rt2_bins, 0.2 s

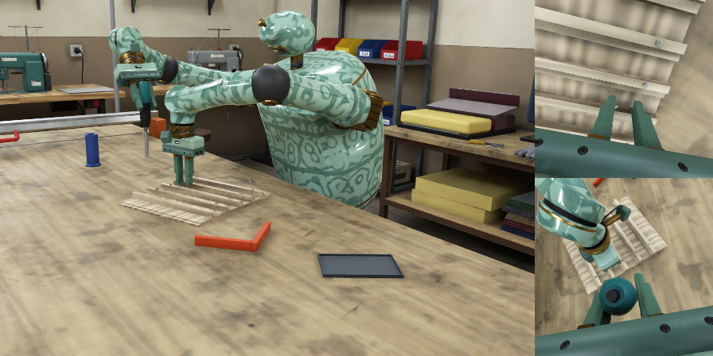R 592 -135 227, 0 60 -80, 100 0 0, 29. L 542 -19 36, -1 0 -100, 34 -94 0, 24. Base. Camera 1205 1282 439, -57 -78 -26, -81 58 2

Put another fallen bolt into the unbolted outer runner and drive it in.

0 128 128 128 128 128 128 252 128 130 140 128 128 107 209 128 128 128
